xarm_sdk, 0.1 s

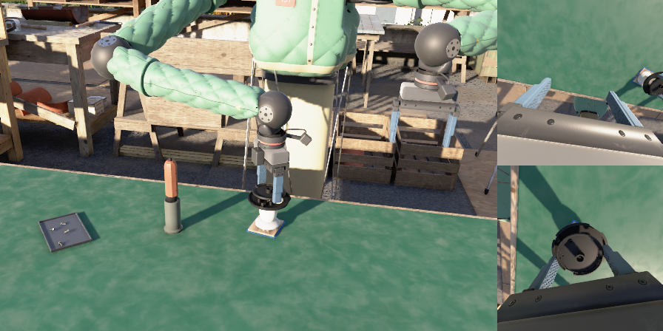R 702 8 111, 0 0 -100, 84 54 0, 82. L 701 340 281, 0 0 -100, 0 -100 0, 105. Base. Camera 1753 144 668, -89 -16 -42, -19 98 3
right.set_servo_cartesian([702.5, 8.5, 110.6, 179.9, 0.0, 122.9])
right.set_gripper_position(634)
left.set_servo_cartesian([701.4, 340.0, 281.0, -180.0, 0.0, 0.2])
left.set_gripper_position(811)
base.move(0.0, 0.0, 0.0)

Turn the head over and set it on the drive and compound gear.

right.set_servo_cartesian([702.1, 9.0, 108.2, 179.9, 0.0, 122.9])
right.set_gripper_position(558)
left.set_servo_cartesian([701.5, 340.0, 281.0, -180.0, 0.1, 0.2])
